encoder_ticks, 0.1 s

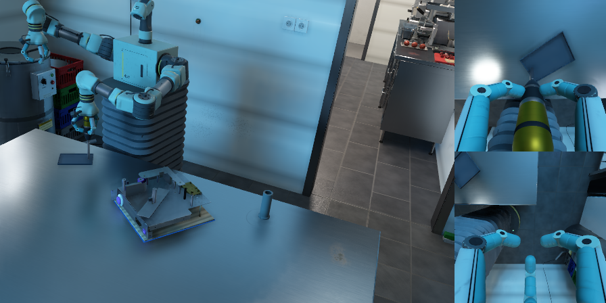R joints 121 70 -89 116 -124 146 -77, 356 -371 348, 0 0 -100, -34 -94 0, 36, tips 0 -26 133, 23 13 133, -22 13 133. L joints 80 19 -79 107 -141 125 -9, 442 36 143, 0 1 -100, 63 -78 -1, 28, tips 0 24 132, 16 -8 132, -21 -11 133. Torso joints 329. Base. Camera 1705 1381 1025, -79 -41 -46, -50 86 11
3421,2846,1039,3373,635,3705,1169,36,0,-26,133,23,13,133,-22,13,133,2959,2261,1145,3264,441,3474,1949,28,0,24,132,16,-8,132,-21,-11,133,329,0,0,2048

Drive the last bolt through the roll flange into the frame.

3425,2845,1037,3370,634,3709,1165,36,0,-26,133,23,14,133,-22,13,133,2943,2262,1172,3268,410,3515,2174,13,0,5,119,-2,3,117,2,6,112,327,0,0,2048
